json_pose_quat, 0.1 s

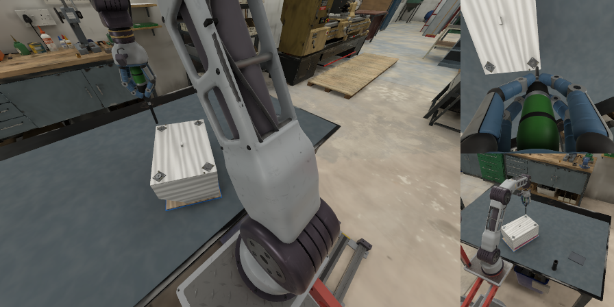R 911 13 319, 0 0 -100, 49 87 0, 4, tips 19 -10 145, 18 10 145, -18 12 145, -18 -11 145. Base. Camera 292 138 570, 53 -45 -72, -65 -76 0
{"arm": {"position": [0.911, 0.013, 0.319], "rotation": [0.002, 0.254, 0.967, 0.001], "gripper": 0.004, "thumb": [0.019, -0.010, 0.145], "index": [0.018, 0.010, 0.145], "middle": [-0.018, 0.012, 0.145], "ring": [-0.018, -0.011, 0.145]}, "base": [0.000, 0.000, 0.000]}

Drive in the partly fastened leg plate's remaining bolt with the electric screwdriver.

{"arm": {"position": [0.912, 0.014, 0.320], "rotation": [0.003, 0.254, 0.967, 0.002], "gripper": 0.000, "thumb": [0.015, 0.015, 0.129], "index": [0.024, -0.026, 0.120], "middle": [-0.012, -0.026, 0.118], "ring": [-0.012, 0.027, 0.118]}}
